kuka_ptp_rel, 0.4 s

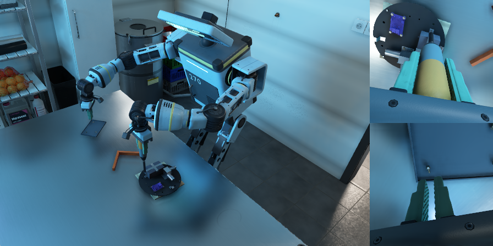R joints 89 41 -77 54 78 -78 52, 600 -418 48, 0 1 -100, 65 76 1, 10. L joints 105 22 -81 67 83 -96 -135, 600 160 206, -4 0 -100, 1 -100 0, 34. Torso joints 448. Base. Camera 1127 1029 1113, -53 -60 -60, -77 64 5

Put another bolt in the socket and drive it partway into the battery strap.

R: PTP_REL {A1 -0.04, A2 0.18, A3 0.03, A4 0.28, A5 -0.01, A6 -0.03, A7 0.10}
R: GRIP(9.9)
L: PTP_REL {A1 -0.35, A2 0.03, A3 -0.07, A4 0.07, A5 -0.21, A6 0.31, A7 0.02}
L: GRIP(0.0)
